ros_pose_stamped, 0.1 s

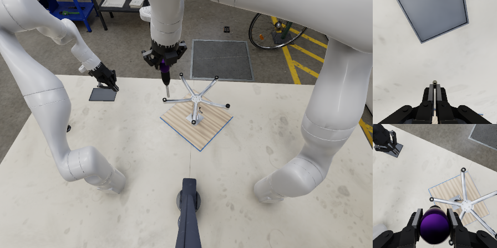R 372 103 1174, 33 17 -93, 44 -90 -1, 36. L 525 421 868, -9 -35 -93, 94 -35 5, 2. Camera -93 4 1570, 51 3 -86, 6 -100 0
right_pose: {position: {x: 0.3718, y: 0.1035, z: 1.1744}, orientation: {x: -0.957, y: -0.218, z: -0.184, w: 0.049}}
right_gripper: {position: 0.0362}
left_pose: {position: {x: 0.5251, y: 0.4209, z: 0.8681}, orientation: {x: 0.810, y: 0.557, z: -0.138, w: 0.124}}
left_gripper: {position: 0.0019}

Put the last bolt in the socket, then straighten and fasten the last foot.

right_pose: {position: {x: 0.4045, y: 0.1412, z: 1.1737}, orientation: {x: -0.957, y: -0.217, z: -0.188, w: 0.048}}
right_gripper: {position: 0.0268}
left_pose: {position: {x: 0.5135, y: 0.3938, z: 0.8818}, orientation: {x: 0.860, y: 0.454, z: -0.154, w: 0.176}}
left_gripper: {position: 0.0000}
